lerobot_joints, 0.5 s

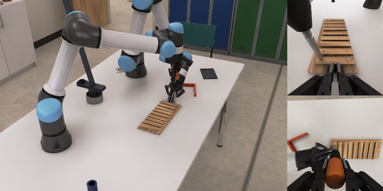R joints 43 26 78 106 90 44, 464 133 205, 2 2 -100, -2 -100 -2, 33. L joints -11 15 143 144 42 72, 430 170 32, -2 -76 -65, -100 2 0, 8. Camera 1014 -1300 1013, -40 76 -52, 89 45 -2
{"right_j1.pos": 42.6, "right_j2.pos": 26.4, "right_j3.pos": 78.5, "right_j4.pos": 105.8, "right_j5.pos": 90.1, "right_j6.pos": 43.5, "right_grip.pos": 39, "left_j1.pos": -10.8, "left_j2.pos": 14.9, "left_j3.pos": 142.7, "left_j4.pos": 143.6, "left_j5.pos": 41.6, "left_j6.pos": 71.7, "left_grip.pos": 9}

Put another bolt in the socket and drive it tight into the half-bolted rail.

{"right_j1.pos": 42.6, "right_j2.pos": 26.5, "right_j3.pos": 78.5, "right_j4.pos": 106.0, "right_j5.pos": 90.1, "right_j6.pos": 43.5, "right_grip.pos": 17, "left_j1.pos": -10.7, "left_j2.pos": 15.4, "left_j3.pos": 142.8, "left_j4.pos": 144.4, "left_j5.pos": 41.8, "left_j6.pos": 72.0, "left_grip.pos": 11}
